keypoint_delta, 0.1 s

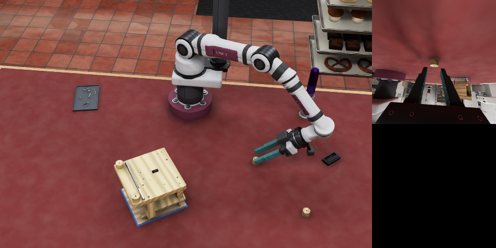R 234 1186 1054, -76 64 10, -13 0 -99, 34. Camera 1224, -1 70 71, 100 1 0

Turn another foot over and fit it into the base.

R499509501
